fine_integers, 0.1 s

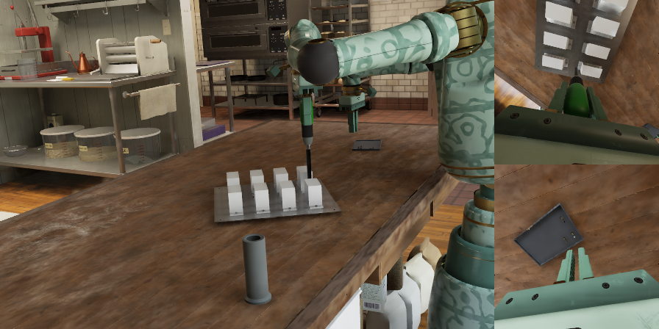R 523 -307 76, -1 0 -100, 7 100 0, 9. L 444 228 212, 1 0 -100, 57 -82 0, 34. Base. Camera -202 1546 476, 52 -82 -25, -85 -52 -7
52302,-30697,7626,-1108,-31297,17,913,44356,22791,21179,-29945,-9398,-103,3399,0,0,0

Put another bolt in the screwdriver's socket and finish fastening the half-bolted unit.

52111,-31747,6714,821,-32308,-45,956,44522,22417,19578,-29951,-9408,-113,91,-3,2,-2
